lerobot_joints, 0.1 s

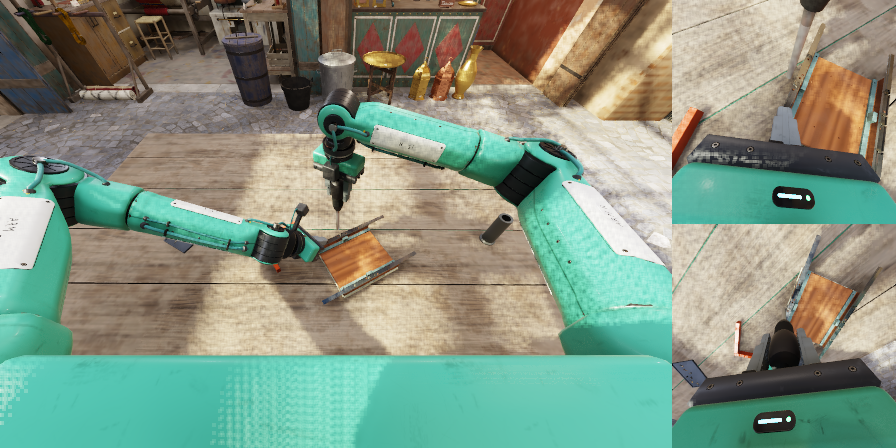R joints 81 18 -79 95 -98 99 106, 565 -5 209, 0 0 -100, -51 -86 0, 37. L joints 84 37 -121 121 14 -41 -100, 520 42 53, 50 -51 -70, -71 -70 0, 0. Torso joints 616. Base. Head 0 52. Camera 130 1 640, 61 0 -79, 0 -100 0
{"right_j1.pos": 81.3, "right_j2.pos": 18.2, "right_j3.pos": -78.7, "right_j4.pos": 95.5, "right_j5.pos": -97.8, "right_j6.pos": 99.0, "right_j7.pos": 106.2, "right_grip.pos": 34, "left_j1.pos": 84.1, "left_j2.pos": 36.7, "left_j3.pos": -121.1, "left_j4.pos": 120.5, "left_j5.pos": 14.0, "left_j6.pos": -40.6, "left_j7.pos": -100.3, "left_grip.pos": 0, "t1.pos": 616.5, "forward.pos": 0.0, "left.pos": 0.0, "turn_left.pos": 0.0, "pan.pos": 0.0, "tilt.pos": 52.0}

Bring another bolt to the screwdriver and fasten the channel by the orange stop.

{"right_j1.pos": 81.4, "right_j2.pos": 18.2, "right_j3.pos": -78.6, "right_j4.pos": 95.4, "right_j5.pos": -97.7, "right_j6.pos": 99.1, "right_j7.pos": 106.1, "right_grip.pos": 25, "left_j1.pos": 83.9, "left_j2.pos": 36.2, "left_j3.pos": -121.4, "left_j4.pos": 119.9, "left_j5.pos": 14.4, "left_j6.pos": -40.5, "left_j7.pos": -100.4, "left_grip.pos": 0, "t1.pos": 616.0, "forward.pos": 0.0, "left.pos": 0.2, "turn_left.pos": 0.0, "pan.pos": 0.1, "tilt.pos": 52.0}
